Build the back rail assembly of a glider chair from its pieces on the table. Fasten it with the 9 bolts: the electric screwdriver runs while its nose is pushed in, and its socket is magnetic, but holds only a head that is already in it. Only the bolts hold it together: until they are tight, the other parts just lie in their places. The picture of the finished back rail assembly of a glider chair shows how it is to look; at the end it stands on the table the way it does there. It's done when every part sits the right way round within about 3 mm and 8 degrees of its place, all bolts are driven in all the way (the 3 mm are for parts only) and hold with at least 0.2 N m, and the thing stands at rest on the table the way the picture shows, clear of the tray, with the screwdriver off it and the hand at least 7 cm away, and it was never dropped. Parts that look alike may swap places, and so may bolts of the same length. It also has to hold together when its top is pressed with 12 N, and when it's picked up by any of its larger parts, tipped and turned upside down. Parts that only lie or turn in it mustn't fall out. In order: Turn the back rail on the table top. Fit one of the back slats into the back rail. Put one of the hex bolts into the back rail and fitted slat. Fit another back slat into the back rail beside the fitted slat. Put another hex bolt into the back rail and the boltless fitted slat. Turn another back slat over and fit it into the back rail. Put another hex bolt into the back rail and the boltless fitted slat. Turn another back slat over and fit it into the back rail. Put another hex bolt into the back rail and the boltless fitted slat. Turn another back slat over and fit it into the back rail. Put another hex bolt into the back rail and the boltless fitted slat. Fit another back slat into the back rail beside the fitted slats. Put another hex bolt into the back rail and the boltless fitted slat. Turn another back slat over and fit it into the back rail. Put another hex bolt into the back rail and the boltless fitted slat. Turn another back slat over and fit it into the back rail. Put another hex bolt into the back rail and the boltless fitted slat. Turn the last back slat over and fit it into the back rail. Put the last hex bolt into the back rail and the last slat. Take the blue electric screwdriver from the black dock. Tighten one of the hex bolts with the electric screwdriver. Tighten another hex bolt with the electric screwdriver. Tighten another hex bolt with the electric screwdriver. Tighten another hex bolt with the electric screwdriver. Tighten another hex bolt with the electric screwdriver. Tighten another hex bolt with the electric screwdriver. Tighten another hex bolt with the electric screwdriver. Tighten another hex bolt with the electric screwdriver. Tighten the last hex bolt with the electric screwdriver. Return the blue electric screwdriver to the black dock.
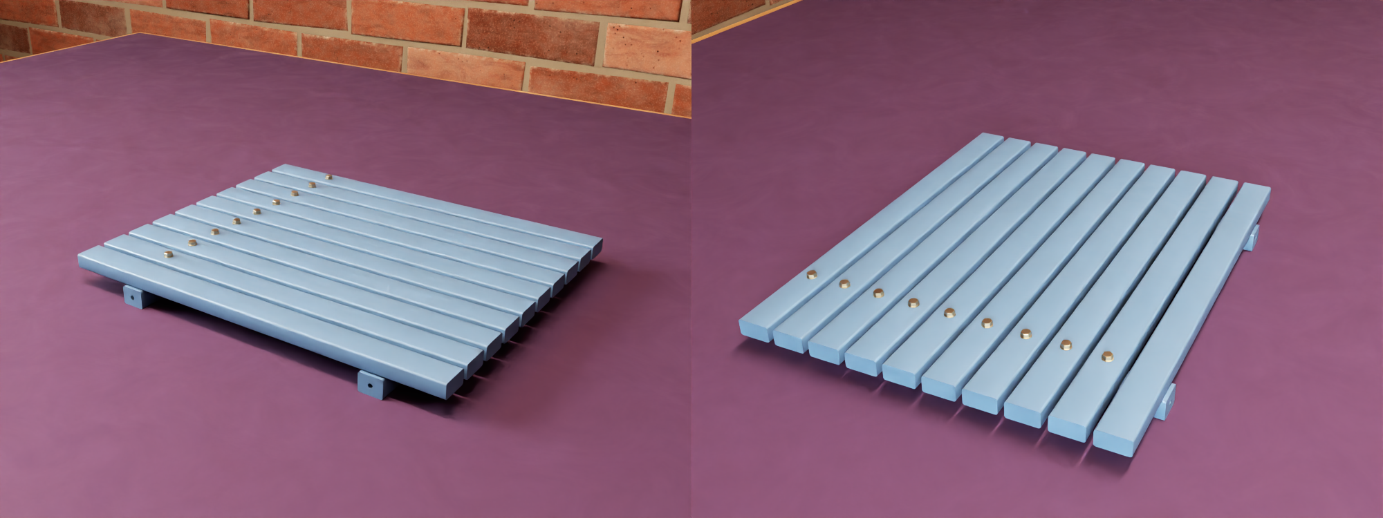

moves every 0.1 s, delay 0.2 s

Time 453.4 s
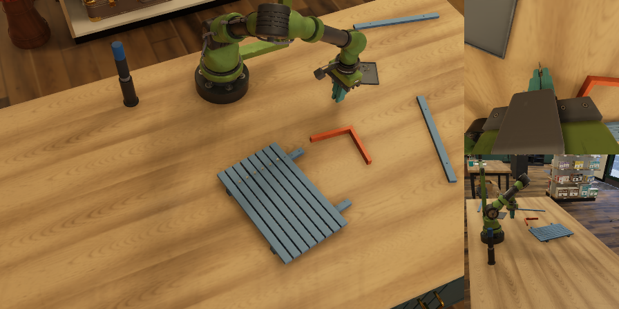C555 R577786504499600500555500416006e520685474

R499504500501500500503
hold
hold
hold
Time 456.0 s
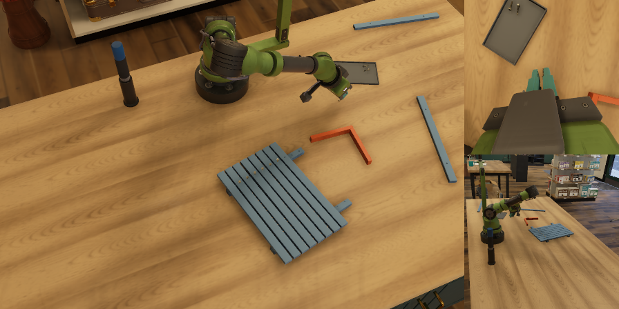C555 R580780507545582536563500422011e492698455

hold
hold
R500500500
hold
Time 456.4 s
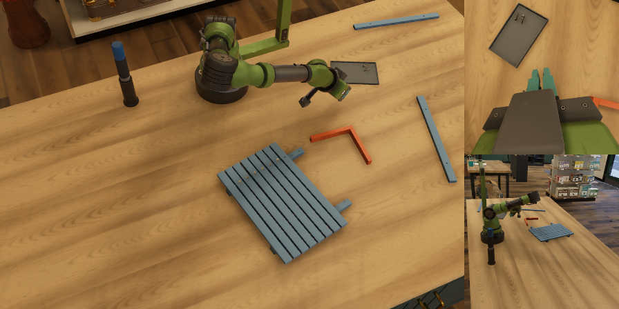C555 R580780507548578540564500423011e489702453

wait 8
R500502500
R499506501
R499509501500501499500
R499512500500502499500
R500512499
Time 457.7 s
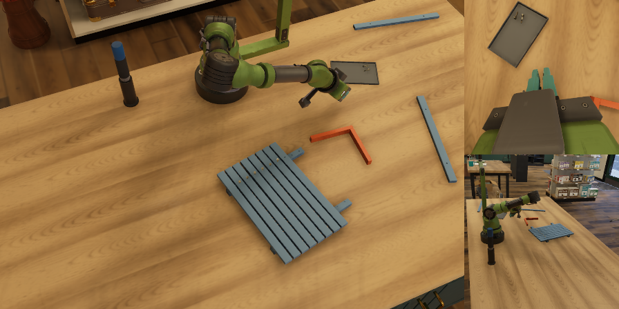C555 R580782507548578540564500423011e490702453

R500509500
R500506500e503502499
R500503500
R500502500
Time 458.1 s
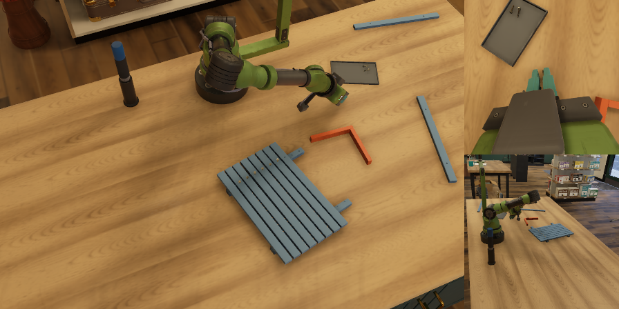C555 R580786507549577539562500422011e492702453

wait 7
R501502500
R501502500500500501496
hold
hold
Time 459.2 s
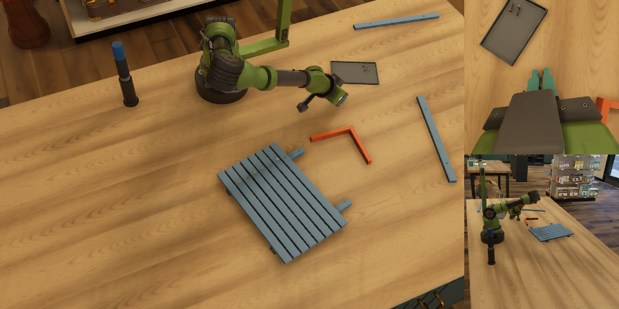C555 R580786507549578539562500422010e492703453

hold
hold
hold
hold
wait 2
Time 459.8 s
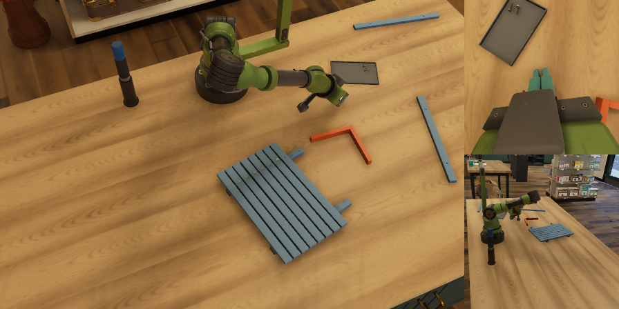C555 R580786507549578539562500422006e492703453

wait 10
R500500501
R500496501
R500489500
R500483498499500500500
R497480493497501503500
R492479487495501507500
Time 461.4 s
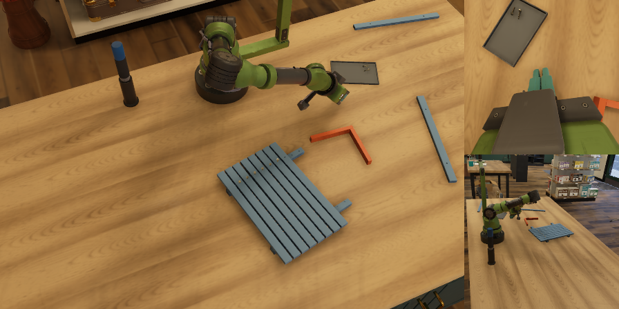C555 R580782507549578539562500422006e490701454

R486482480492501511500e489483510
R480488471488501515500
R477493465486501518500
R476497461485501520500
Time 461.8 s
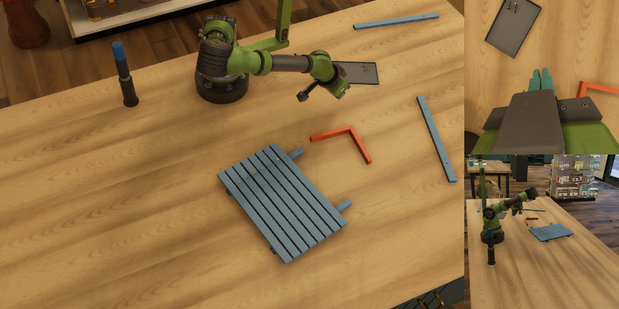C555 R574774498536589527561500421006e486692459

R475499460484501522500
R474499460484502522500
R474499460484502522500e521482519
R473500461484501522500
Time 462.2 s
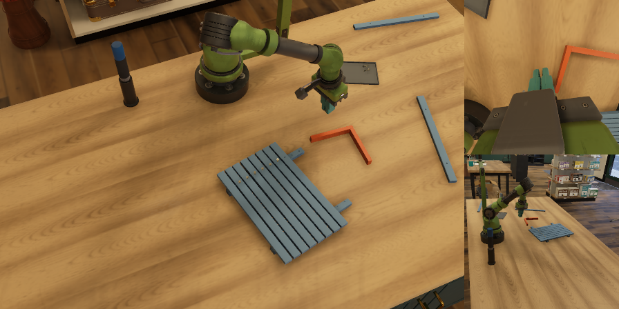C555 R563773480506600505559500419006e491681468

R473501461483501522500
R473503460483502522500
R473504459484502522500e527504503
R473505460485501522500
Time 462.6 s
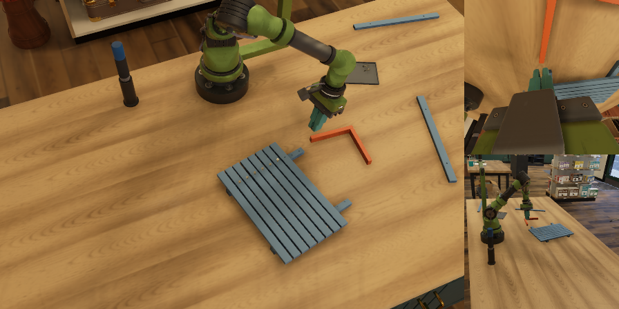C555 R551774463473594481557500418006e502676474

R477506465486501520500
R482506471488501516500
R487506479491500512500
R493506487495500507500
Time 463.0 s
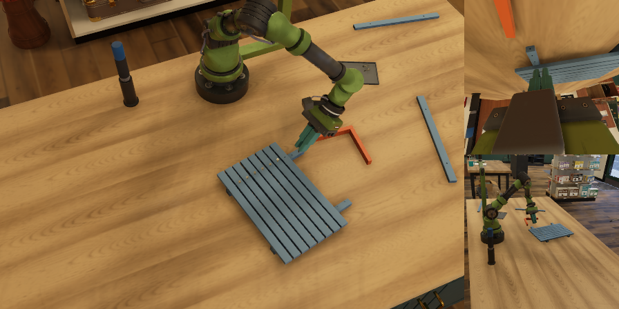C555 R541776448447577465555500416006e513681473

R497505494498500503500
hold
hold
R500500500
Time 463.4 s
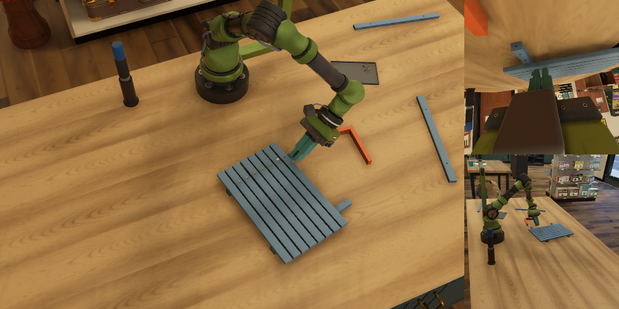C555 R539778445442572462555500416006e516683473

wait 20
R499500501
R496501504501500500500
R493501507503500501500
R490502509504500501500
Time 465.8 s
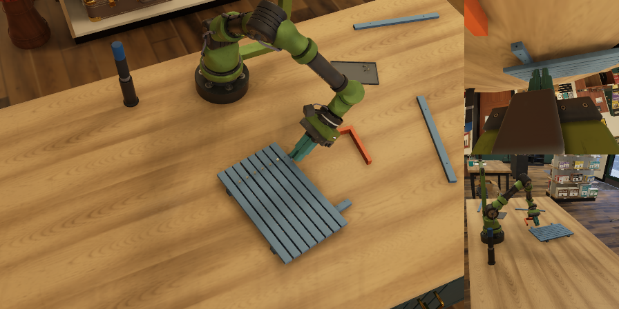C555 R538778445442572462555500417006e515683473

R489502509504500501500e492499497
R492501508503500501500
R495501506502500501500
R498501502
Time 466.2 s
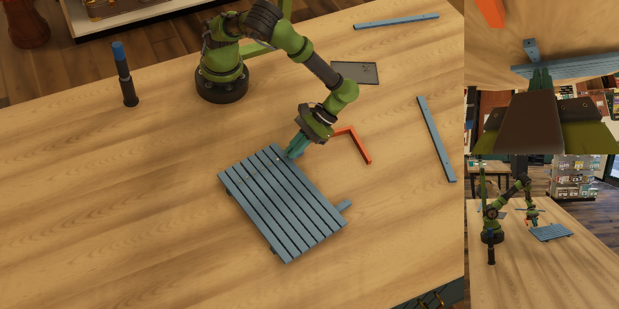C555 R534779449441573466555506417006e513682472

hold
R500502500
R500502500
R500502500
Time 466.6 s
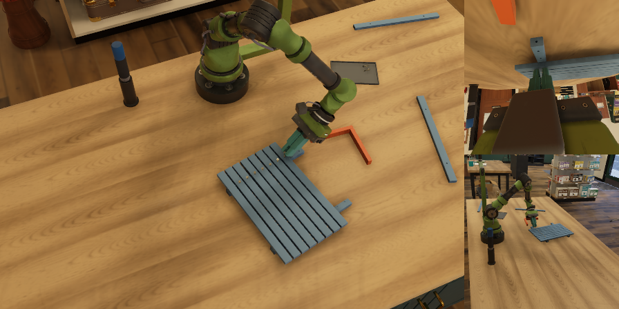C555 R533779450440573467555507417006e513682472

hold
R500502500
R500503500501500500500
R500504499
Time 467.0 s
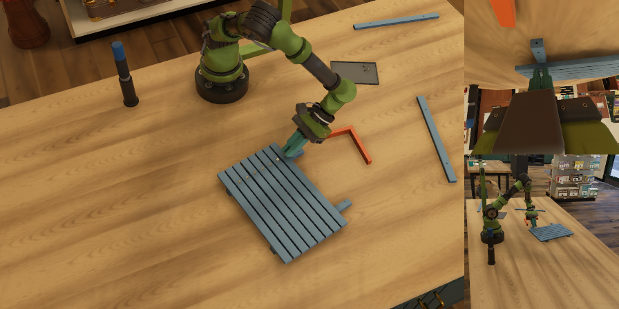C555 R533780450440573467555507417006e513682472

hold
hold
hold
hold
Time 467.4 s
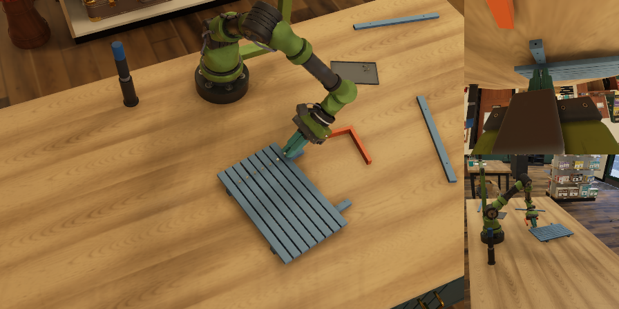C555 R533780450440573467555508417006e513683472

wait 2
R499501500
R499500501
R499498501
R500497501
hold
R500500500
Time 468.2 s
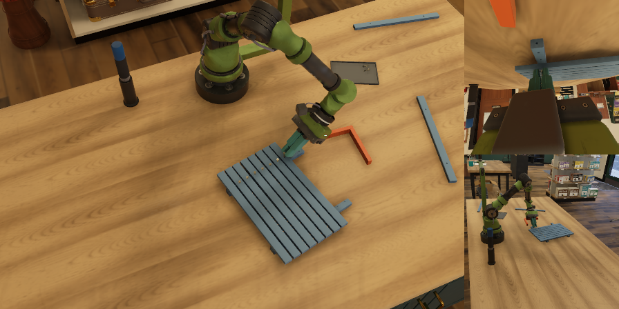C555 R533779450440573467555508417006e513682472

R500501500
R500502500
hold
R500501500
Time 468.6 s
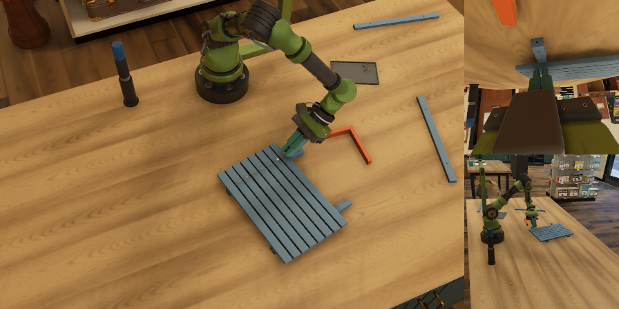C555 R533780450440573467555508417006e513682472

R500502500
hold
R501502500
R501503500
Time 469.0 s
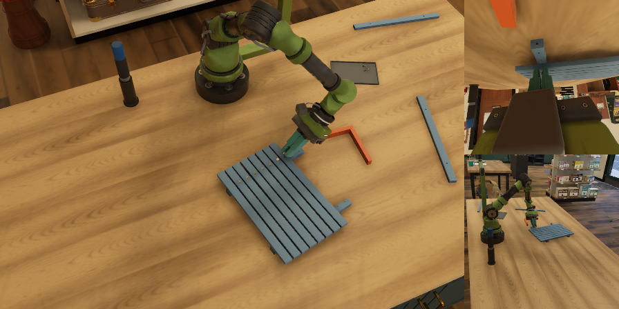C555 R533780450440573467555508417006e513682472

hold
R500503501
hold
hold
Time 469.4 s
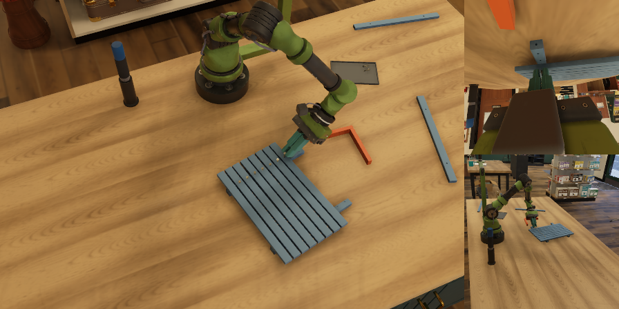C555 R533780450440573467555507417006e513683472

hold
R500502501
R500500501
R502497499500500499500
R504494496499500498500
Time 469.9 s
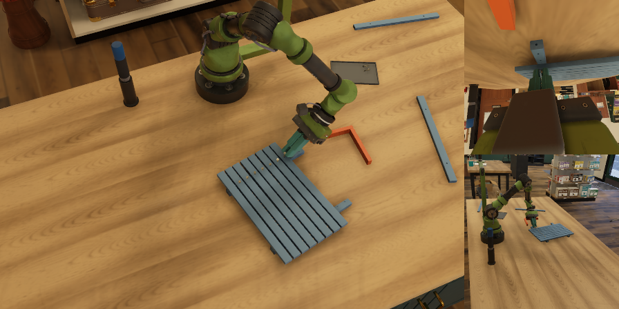C555 R533780450440573467555508417006e513683472

R507495493498500498500
R510497489497500498500
R510498489496500498500
R507498492497500498500
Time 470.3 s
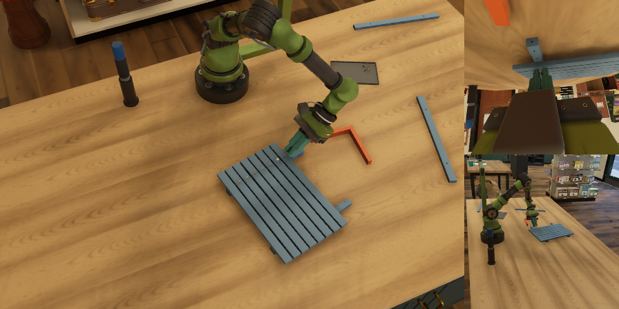C555 R536778448442573465555505417006e514682473

R504499495
R502500498499500499500
hold
hold
